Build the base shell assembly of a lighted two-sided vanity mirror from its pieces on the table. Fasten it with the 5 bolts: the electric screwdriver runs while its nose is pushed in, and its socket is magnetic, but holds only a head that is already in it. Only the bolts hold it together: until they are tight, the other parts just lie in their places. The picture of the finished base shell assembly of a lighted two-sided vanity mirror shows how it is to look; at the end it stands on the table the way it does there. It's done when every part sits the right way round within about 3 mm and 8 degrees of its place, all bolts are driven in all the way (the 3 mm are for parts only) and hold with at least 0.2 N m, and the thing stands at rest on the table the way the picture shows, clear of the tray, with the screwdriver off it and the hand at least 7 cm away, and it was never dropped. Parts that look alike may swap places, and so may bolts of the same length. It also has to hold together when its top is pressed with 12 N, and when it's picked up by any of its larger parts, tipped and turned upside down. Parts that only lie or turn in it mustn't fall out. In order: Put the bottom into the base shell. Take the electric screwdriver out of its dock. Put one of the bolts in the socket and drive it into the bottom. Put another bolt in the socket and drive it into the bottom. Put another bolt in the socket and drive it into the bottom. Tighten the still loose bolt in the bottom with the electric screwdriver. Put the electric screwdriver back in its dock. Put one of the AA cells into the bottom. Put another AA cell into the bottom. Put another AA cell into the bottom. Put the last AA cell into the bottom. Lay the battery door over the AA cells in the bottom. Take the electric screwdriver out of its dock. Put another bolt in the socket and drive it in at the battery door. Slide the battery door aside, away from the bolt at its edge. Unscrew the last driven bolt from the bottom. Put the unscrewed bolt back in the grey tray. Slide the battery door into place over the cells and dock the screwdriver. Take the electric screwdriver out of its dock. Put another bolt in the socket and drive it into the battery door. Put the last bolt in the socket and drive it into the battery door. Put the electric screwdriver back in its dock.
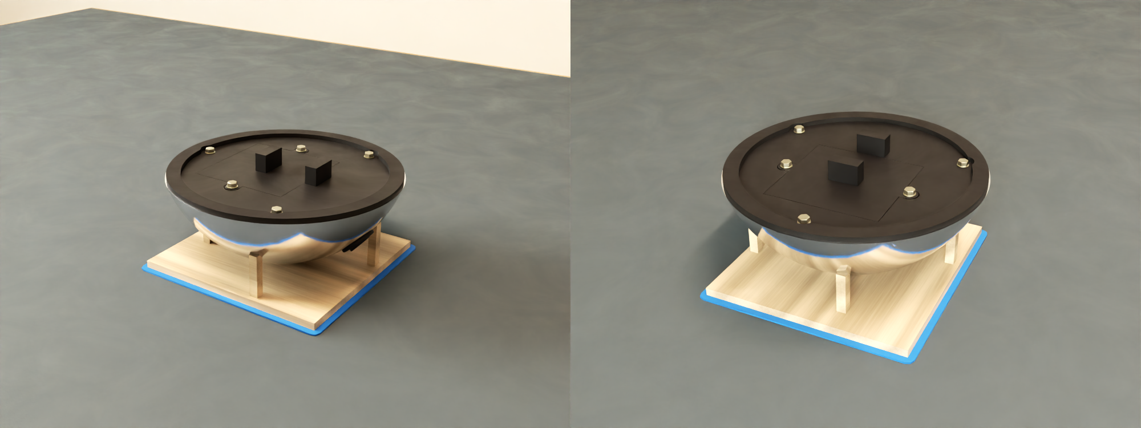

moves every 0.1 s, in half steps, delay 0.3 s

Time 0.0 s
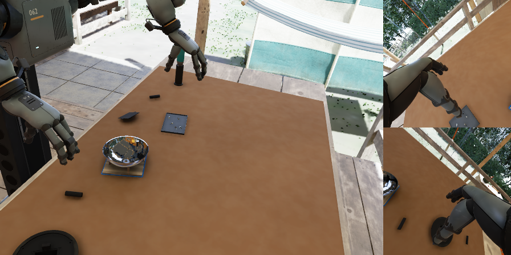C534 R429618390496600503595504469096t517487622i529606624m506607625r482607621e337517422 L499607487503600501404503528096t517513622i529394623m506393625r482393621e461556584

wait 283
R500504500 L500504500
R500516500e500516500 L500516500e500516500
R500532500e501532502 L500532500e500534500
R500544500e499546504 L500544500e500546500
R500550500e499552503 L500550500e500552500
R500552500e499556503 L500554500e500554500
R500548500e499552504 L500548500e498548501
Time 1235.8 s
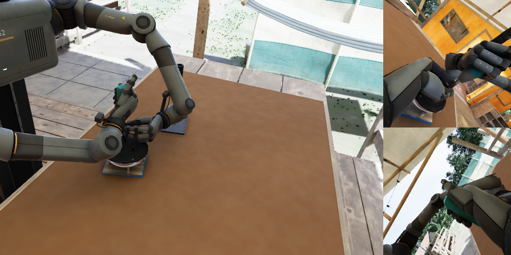C534 R451615473446463576584483552000t571593578i524539590m506527575r488525569e372617394 L457649464404502471471499596008t517468624i524444626m506444626r487460567e461589542

Lr500500497
Lr500500497
Lr500500497
Lr500500497
hold
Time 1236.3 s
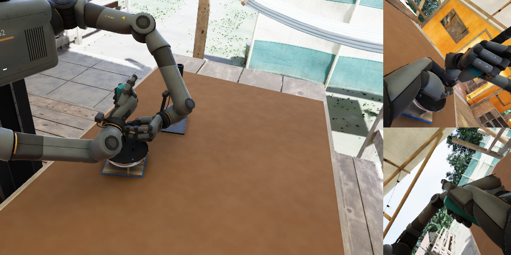C534 R451615473446463576584483552000t571593578i524539590m506527575r488525569e372617394 L457649464404502471471499596006t516466624i524444626m506443624r487460563e461589542

Lr500499498
Lr500499498
hold
Lr500499499
Lm500507497
Lr500499499
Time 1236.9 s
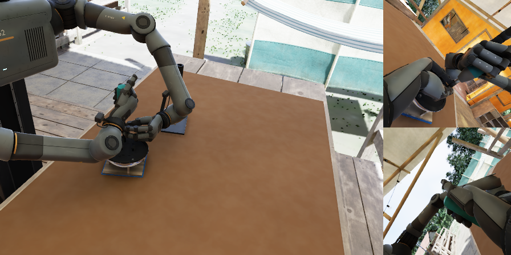C534 R451615473446463576584483552000t571593578i524539590m506527575r488525569e372617394 L457649464404502471471499596006t516466624i524444626m506443624r487459557e461589542

Lr500499499
Li499513495
hold
hold
hold
hold
hold
hold
hold
hold
hold
hold
hold
hold
hold
hold
hold
hold
hold
hold
Lt503483495
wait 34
Lt503474490i499517493m500511495r500500501
Lt505465483i498522490m500515492
L499500503500492500500
L499500504500476500500t506464483i498524489m500516492
L499500509500456500500r500500499
L496500512500434500500
L490500514498420501500t506464482e479492614
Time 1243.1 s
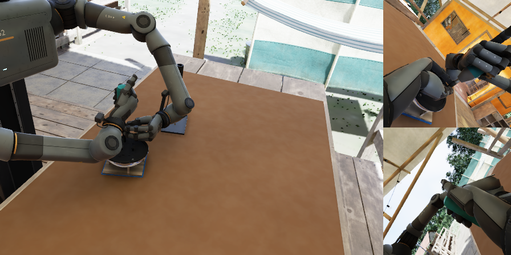C534 R451615473446463576584483551000t571593578i524539590m506527575r488525569e372617394 L457649464406502467467499594004t516465624i524444626m506444624r486457557e461589543

Re500502500 L480498509498418501500i498521490m500511494
L472498499500426500500t505477489i499513494m500508496e466534589
L476496492501436502500t504482492i499511495m500504498r500500501
R499500496 L481496488499456503500t503487495i499509496m500502499r500500502
L486498486498480501500t503492497i500506498m500499501r500501503
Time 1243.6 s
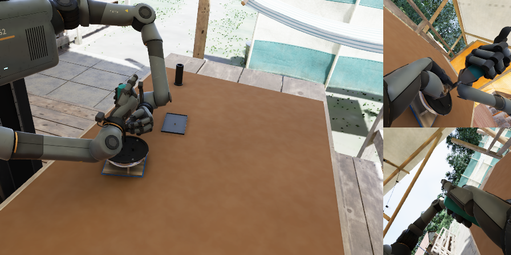C534 R451615474447463576584484551000t571593578i524539590m506527575r488525569e372616394 L457650467446502416416499554000t515457621i524450624m506451621r486457556e456587569

Lt502497499i500504499m500497502r500501503
Lt502500500i500502499m500496503r500501503
Lt501498500i500503499m500497503r500501503
Lt501496499
R500500500 L492496484t502495498i500504498m500497502
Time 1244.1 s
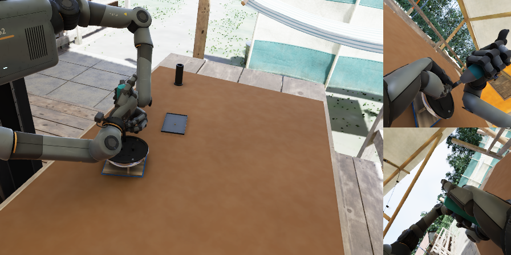C534 R451615473447463576584483551000t571593578i524539590m506527575r488525569e372616394 L456649466471502404404498529000t516459622i524449625m506451621r487458560e450593579

Lt501497499i500503499m500496503r500500501
Lt501496499
Lr500500501
Lt501500500i500498500m500493503r500500501
Lt501509501i501489501m500486504r500501503
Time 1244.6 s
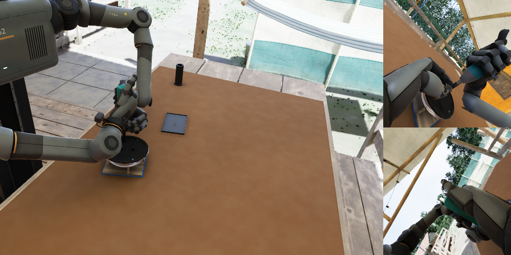C534 R451615473447463576584483551000t571593578i524539590m506527575r488525569e372616394 L456649466470502404404498530000t516460622i524449624m506451620r487459562e450593579

Lt501514501i502484500m500485503r500501504
Lt500515501i501487500m500482505
Li501491500m500479507
Lt500503500i500496500m500487504
Li500499500m500497501
